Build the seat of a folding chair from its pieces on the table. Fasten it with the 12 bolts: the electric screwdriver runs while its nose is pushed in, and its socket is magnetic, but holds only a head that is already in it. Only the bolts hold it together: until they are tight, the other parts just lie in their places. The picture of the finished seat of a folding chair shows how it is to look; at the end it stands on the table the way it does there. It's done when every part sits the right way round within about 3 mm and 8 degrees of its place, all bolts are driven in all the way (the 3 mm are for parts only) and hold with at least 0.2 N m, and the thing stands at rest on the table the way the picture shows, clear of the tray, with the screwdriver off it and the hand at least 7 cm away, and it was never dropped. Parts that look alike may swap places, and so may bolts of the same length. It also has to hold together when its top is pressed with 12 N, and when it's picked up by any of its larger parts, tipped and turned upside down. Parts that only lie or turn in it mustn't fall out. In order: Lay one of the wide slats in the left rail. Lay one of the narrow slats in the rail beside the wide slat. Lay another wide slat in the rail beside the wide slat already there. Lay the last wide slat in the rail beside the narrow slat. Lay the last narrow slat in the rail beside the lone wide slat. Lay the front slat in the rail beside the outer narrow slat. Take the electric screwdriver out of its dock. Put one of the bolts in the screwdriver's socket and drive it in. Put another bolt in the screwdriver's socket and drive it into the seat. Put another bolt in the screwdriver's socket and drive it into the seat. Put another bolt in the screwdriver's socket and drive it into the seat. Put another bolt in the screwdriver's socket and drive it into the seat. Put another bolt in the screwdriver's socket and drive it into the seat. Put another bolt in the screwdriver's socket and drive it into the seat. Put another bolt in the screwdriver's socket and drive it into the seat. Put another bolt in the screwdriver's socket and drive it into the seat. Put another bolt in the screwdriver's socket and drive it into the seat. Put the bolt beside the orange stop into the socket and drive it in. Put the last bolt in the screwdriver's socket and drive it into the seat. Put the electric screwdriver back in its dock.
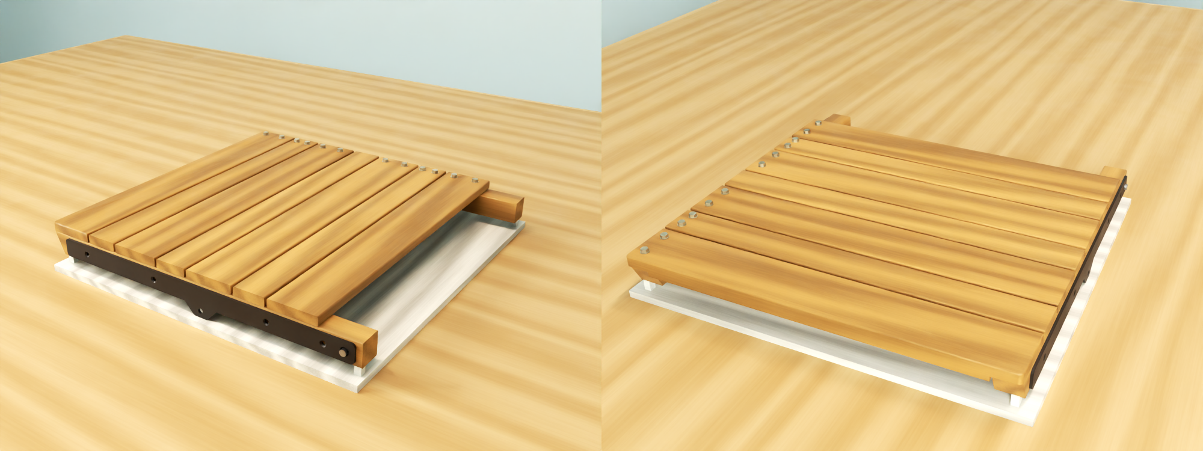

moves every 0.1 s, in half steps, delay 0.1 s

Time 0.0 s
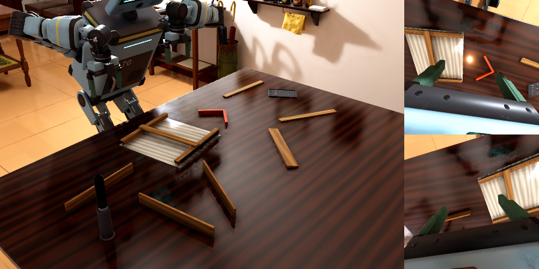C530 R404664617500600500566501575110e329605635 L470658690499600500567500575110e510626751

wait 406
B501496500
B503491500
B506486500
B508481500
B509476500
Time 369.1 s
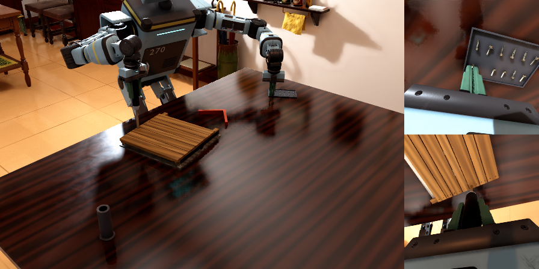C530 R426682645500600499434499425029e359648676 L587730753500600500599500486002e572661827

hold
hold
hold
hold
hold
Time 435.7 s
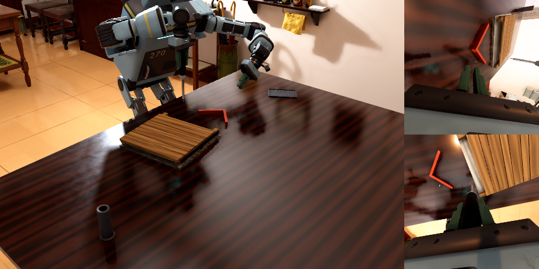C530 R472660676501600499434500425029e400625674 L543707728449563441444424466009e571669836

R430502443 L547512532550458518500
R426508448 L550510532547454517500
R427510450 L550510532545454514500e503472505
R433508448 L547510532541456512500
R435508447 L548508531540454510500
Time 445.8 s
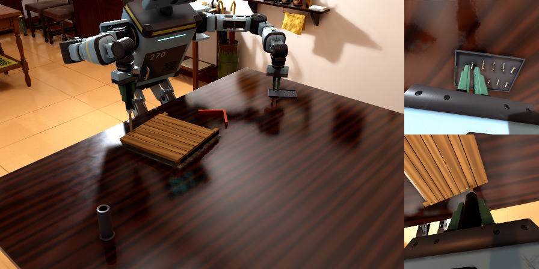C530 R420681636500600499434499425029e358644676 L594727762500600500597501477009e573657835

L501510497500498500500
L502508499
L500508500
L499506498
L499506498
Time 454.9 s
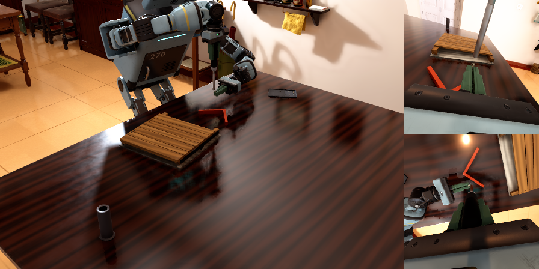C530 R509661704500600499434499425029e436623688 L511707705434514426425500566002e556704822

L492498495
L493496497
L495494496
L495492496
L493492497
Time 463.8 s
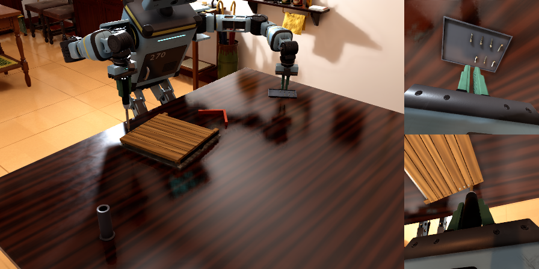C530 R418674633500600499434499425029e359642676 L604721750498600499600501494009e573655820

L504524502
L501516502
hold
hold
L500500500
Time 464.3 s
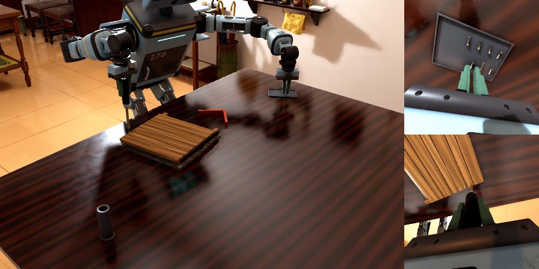C530 R418674633500600499434499425029e359642676 L605726751499600501600501498009e573656819

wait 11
R500500500
R500506500
R502510499
R501512497
R502510499
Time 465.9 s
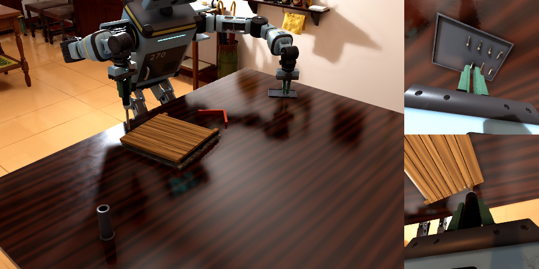C530 R418675633500600499434499425029e359642676 L605726751499600500600501498009e573656819

R500508500
R500504500
R500502500
hold
R500500500
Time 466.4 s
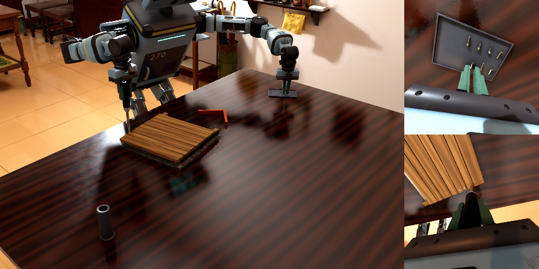C530 R418678633500600499434499425029e358643676 L605726751499600500600501498009e573656819

R500502500
hold
R500502500
hold
R500500500
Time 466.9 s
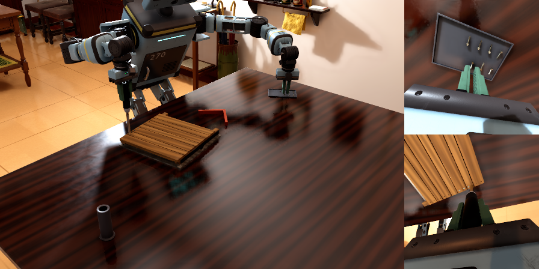C530 R418678633500600499434499425029e358644676 L605726751499600500600501498009e573656819

R498502501
hold
R500502500
hold
R500502500
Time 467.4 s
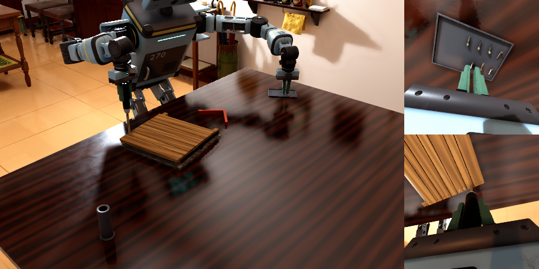C530 R418679633500600499434500425029e358644676 L605726751499600500600501498009e573656819

hold
R500504500
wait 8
R500506500
R500508500
R500510500
hold
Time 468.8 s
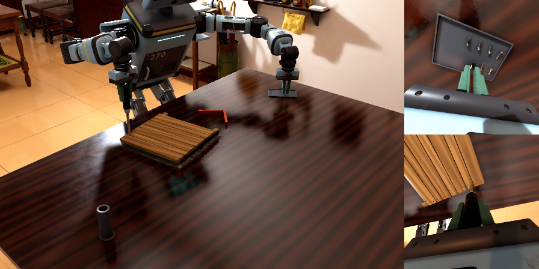C530 R418679633500600499434499425029e358644676 L605726751499600500600501498009e573656819

hold
R500508500
hold
hold
Re499518498
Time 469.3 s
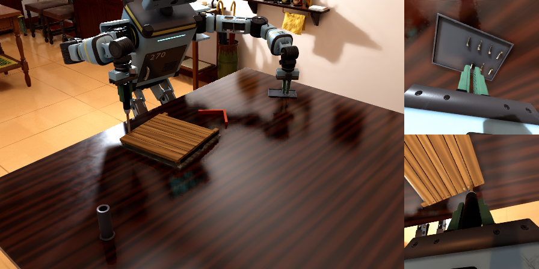C530 R418680633500600499434499425029e358644676 L605726751499600500600501498009e573656819

R499510498
hold
R500508500
R500510500
hold
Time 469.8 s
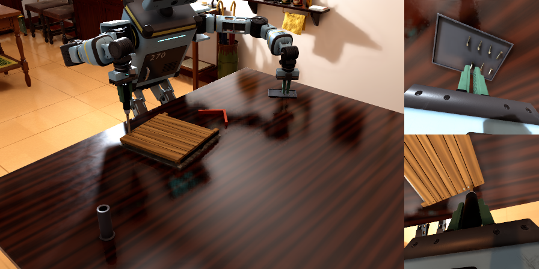C530 R418680633500600499434499425029e358646676 L605726751499600500600501498009e573657820

R499510498
R500512500
hold
hold
hold
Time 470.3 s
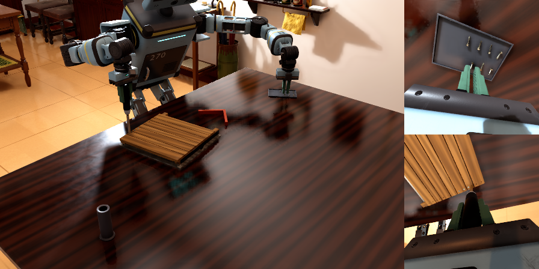C530 R418681633500600498434499425029e358646676 L605726751499600500600501498009e573657820

hold
R499512498
hold
hold
hold
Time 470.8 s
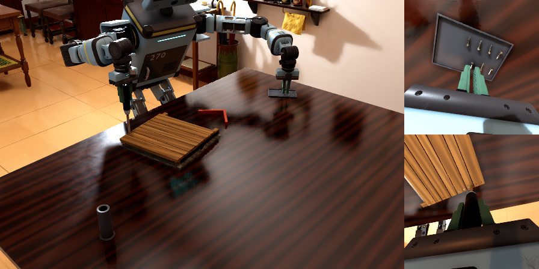C530 R418681633500600499434499425029e358646676 L605726751499600500600501498009e573657820

R500510500
hold
R500512500
L499502498
L499506498500502500500
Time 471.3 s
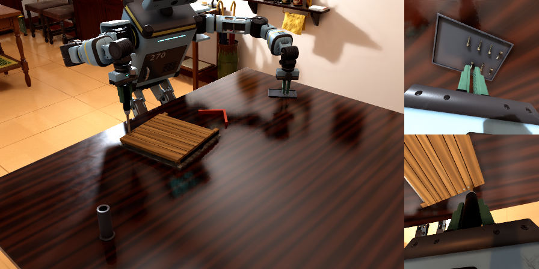C530 R418681633500600499434499425029e358646676 L605726751499600500600501498009e573657820

L499510496500504500500
L499510496500504500500
L499510496500504500500
L499508498
L499508498
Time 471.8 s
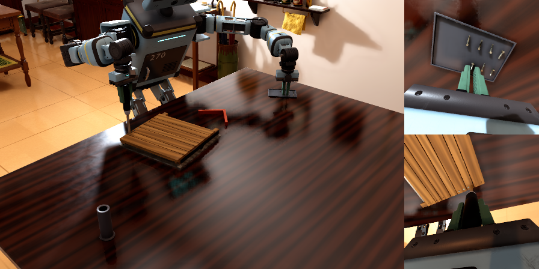C530 R418681633500600499434499425029e358646676 L605728750499600500600501495009e573658819

L500508500
R500512500 L502506499
L502506499
hold
L499506498
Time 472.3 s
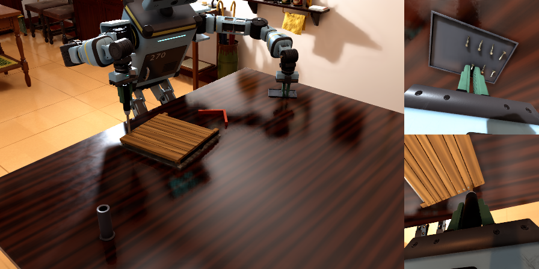C530 R418681633500600498434499425029e358647676 L605730750499600500600501495009e573658819

hold
hold
R501512497
hold
R500512500
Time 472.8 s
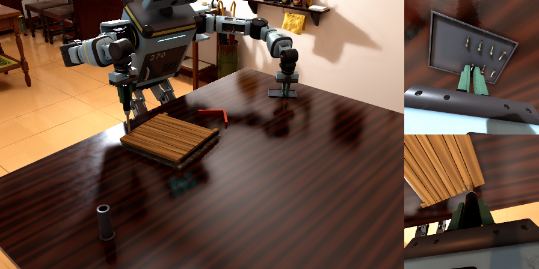C530 R418681633500600499434499425029e358647676 L605730750500600500600500495009e573658818

R500512500
L499506498500500500497
hold
L500506500500500500497
hold
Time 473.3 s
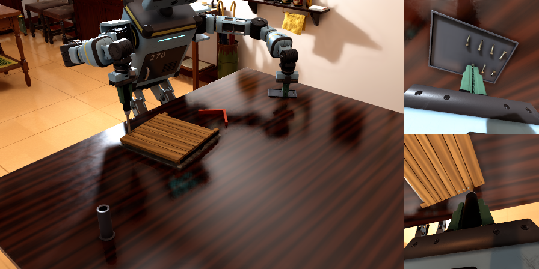C530 R418682633500600499434499425029e358647676 L605730750500600500600500495003e573658818

R500512500
L500506500500500500504
hold
hold
hold
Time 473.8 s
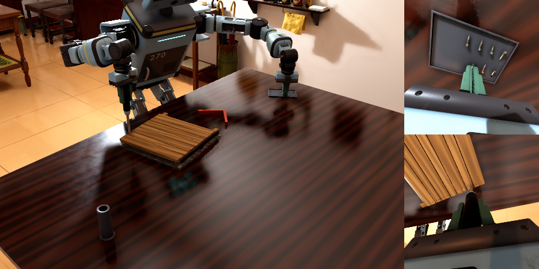C530 R418682633500600498434499425029e358647676 L605730750500600500600500495002e573658819

hold
hold
hold
hold
hold
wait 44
